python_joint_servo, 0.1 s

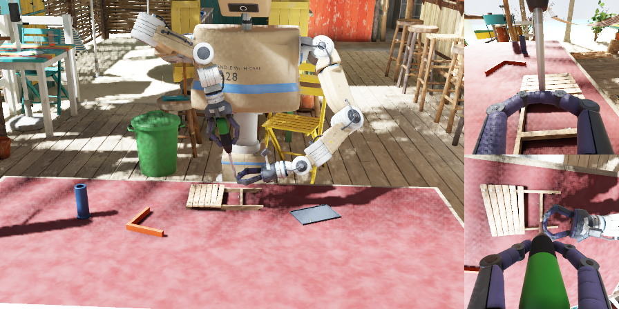R joints 115 12 -113 110 -51 13 101, 348 -54 234, 2 24 -97, 0 97 24, 28, tips 0 -22 145, 0 23 146. L joints 34 24 -63 74 -39 25 111, 350 -23 97, 0 -97 -25, -100 0 0, 0, tips 0 4 128, 0 -4 129. Torso joints 538. Base. Camera 1936 49 828, -93 -5 -37, -5 100 0
right.servo_j([2.009, 0.210, -1.980, 1.920, -0.887, 0.228, 1.755])
right.gripper.move(0.028)
right.move_thumb(0.000, -0.022, 0.145)
right.move_index(0.000, 0.023, 0.146)
left.servo_j([0.602, 0.417, -1.092, 1.291, -0.674, 0.432, 1.933])
left.gripper.move(0.000)
left.move_thumb(0.000, 0.004, 0.128)
left.move_index(0.000, -0.004, 0.129)
torso.move(0.538)
base.move(0.000, 0.000, 0.000)

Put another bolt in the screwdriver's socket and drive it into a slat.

right.servo_j([2.020, 0.217, -1.974, 1.925, -0.890, 0.238, 1.757])
right.gripper.move(0.013)
right.move_thumb(0.000, 0.004, 0.134)
right.move_index(0.000, -0.016, 0.125)
left.move_thumb(0.000, -0.005, 0.122)
left.move_index(0.000, 0.012, 0.119)
